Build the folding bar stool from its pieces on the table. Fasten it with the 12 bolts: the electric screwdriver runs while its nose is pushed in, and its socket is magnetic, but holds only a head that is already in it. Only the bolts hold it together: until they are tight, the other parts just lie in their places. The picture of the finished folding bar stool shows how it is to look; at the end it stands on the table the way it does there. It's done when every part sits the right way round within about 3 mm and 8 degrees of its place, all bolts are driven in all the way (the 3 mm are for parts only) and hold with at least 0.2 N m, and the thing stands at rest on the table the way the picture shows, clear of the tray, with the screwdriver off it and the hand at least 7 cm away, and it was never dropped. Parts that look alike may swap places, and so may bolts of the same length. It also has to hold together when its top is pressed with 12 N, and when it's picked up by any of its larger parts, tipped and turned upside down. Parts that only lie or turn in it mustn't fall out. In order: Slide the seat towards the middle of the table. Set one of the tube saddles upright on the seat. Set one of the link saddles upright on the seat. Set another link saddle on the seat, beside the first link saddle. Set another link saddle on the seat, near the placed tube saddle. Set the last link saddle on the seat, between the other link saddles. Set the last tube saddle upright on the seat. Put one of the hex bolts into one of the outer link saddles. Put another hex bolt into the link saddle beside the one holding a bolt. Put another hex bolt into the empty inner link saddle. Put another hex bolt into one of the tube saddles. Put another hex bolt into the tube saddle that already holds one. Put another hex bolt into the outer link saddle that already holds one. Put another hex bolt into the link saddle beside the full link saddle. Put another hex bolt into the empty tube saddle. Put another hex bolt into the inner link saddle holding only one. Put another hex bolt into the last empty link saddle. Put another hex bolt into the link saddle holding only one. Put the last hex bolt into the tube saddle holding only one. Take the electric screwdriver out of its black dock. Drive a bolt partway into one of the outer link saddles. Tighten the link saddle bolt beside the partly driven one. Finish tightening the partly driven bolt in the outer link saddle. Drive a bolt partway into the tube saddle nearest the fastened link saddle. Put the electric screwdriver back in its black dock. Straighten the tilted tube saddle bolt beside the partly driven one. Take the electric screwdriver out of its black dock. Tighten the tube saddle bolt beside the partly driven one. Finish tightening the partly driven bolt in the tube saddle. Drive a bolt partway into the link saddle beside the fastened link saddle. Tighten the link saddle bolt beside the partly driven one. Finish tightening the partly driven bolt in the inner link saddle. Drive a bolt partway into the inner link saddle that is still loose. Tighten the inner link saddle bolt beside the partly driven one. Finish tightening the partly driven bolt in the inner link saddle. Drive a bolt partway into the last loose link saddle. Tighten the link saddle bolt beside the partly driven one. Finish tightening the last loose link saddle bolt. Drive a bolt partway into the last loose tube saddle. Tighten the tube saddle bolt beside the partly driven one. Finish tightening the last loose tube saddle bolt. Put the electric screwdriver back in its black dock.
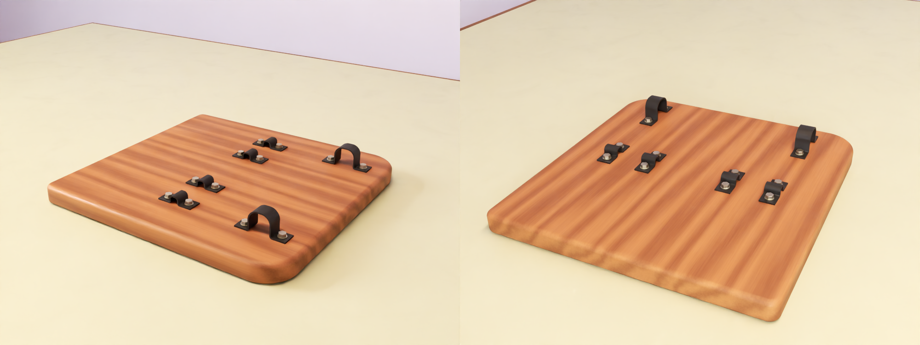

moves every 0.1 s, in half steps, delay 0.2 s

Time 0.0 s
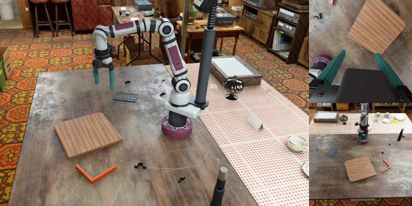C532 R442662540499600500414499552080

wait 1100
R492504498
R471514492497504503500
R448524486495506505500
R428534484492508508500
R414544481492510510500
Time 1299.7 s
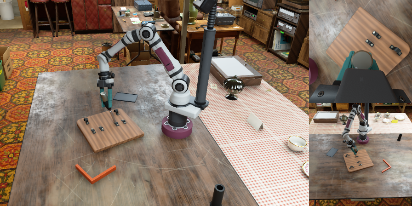C532 R440703557506592460409522536032

hold
hold
hold
hold
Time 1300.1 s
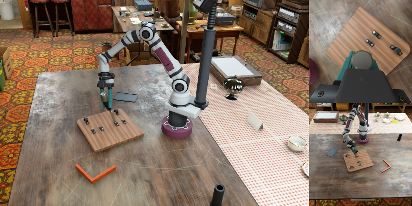C532 R440703557506592460409522537032

R504498501499498504500
R510496502498498510500
R515494505495500515500
R519494506494500517500
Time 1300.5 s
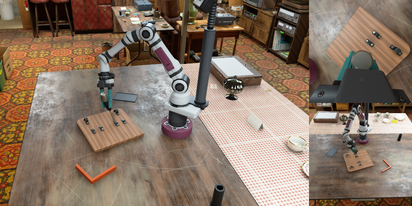C532 R441703557505592460409521536032

R521494507494500517500
R519494506494500517500
R519496506495500515500
R519496506495500515500
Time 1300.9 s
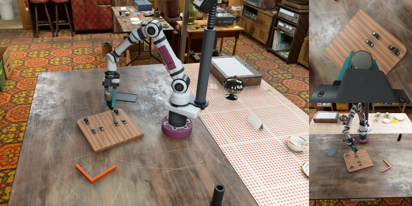C532 R444702558493590457407510536032

R517498506495500513500
hold
hold
hold
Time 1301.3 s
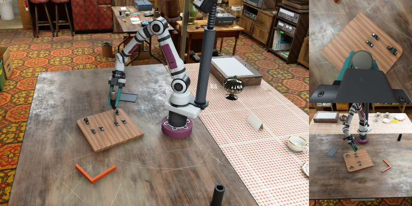C532 R448702559483587453407501536032

hold
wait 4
R502504500
R502510500
R502514500
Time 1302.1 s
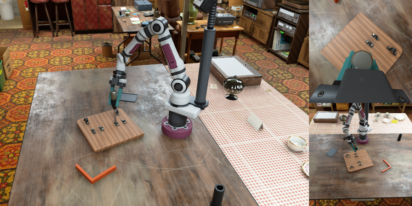C532 R448702559482586453406500535032

hold
hold
hold
hold
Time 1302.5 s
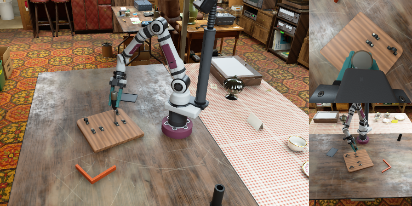C532 R448703559482586452407500536032

hold
hold
R502506500
hold
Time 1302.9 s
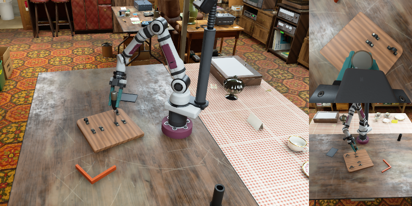C532 R448703559482586452407500536032

hold
hold
hold
hold
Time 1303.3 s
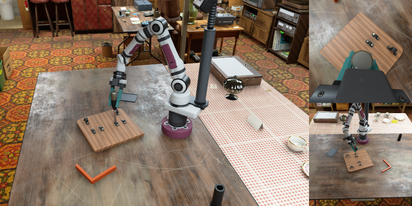C532 R448703559482586452407500535032

hold
hold
hold
hold
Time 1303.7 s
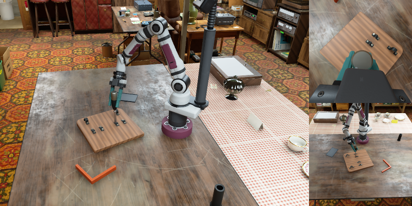C532 R448703559482586452407500535032

hold
R502506500
hold
R502506500
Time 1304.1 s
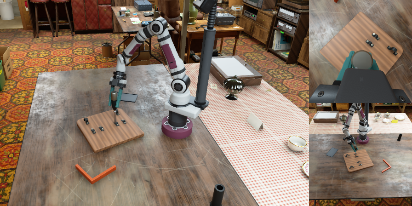C532 R448703559482586452406500535032

hold
R502506500
hold
R502506500
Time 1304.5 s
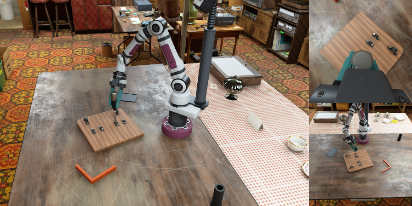C532 R448703559482586452406500535032

hold
hold
R502508500
hold
hold
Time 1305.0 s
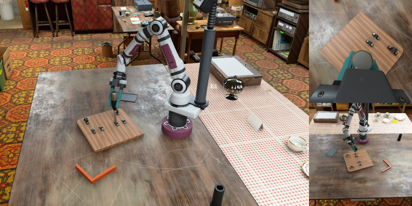C532 R448704559482586452406500535032

hold
hold
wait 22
R502498498
R502488498
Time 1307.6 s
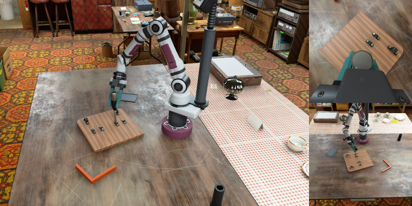C532 R448704559482586452406500535032

R506472491
R510458484
R513462476500500500500
R517476471
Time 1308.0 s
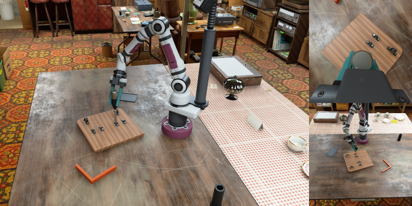C532 R449700558482587453407500536032

R513490478
hold
hold
hold
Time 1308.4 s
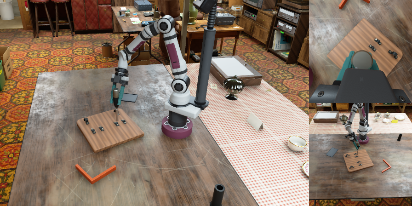C532 R452696554482587453407500535032

hold
hold
hold
R500498500
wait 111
R500502500
R500510500
R498516500
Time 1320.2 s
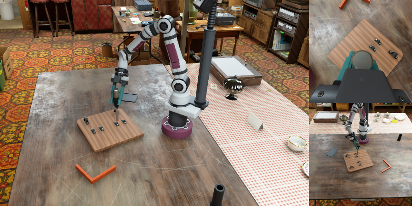C532 R452696554482586453406500535032

R500518500
R500516500
R500512502
R500508502
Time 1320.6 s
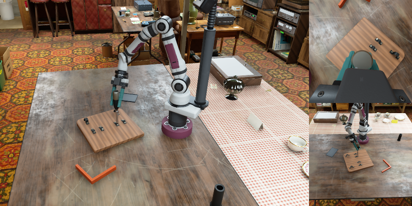C532 R452699553482586453406500535032

hold
hold
hold
hold
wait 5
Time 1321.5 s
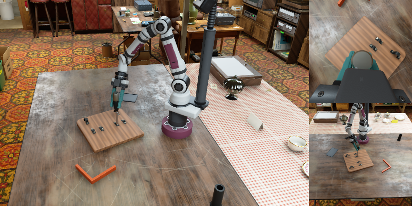C532 R452701554482586453406500535032

hold
hold
hold
hold
R502500502
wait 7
R500500500
R500504500
R500506500
R502506500
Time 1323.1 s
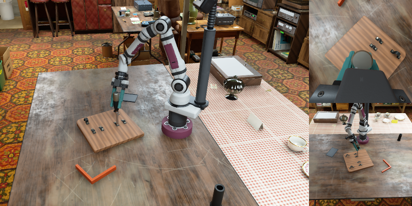C532 R452701554482586453406500535032

R502506500
R500508500
hold
hold
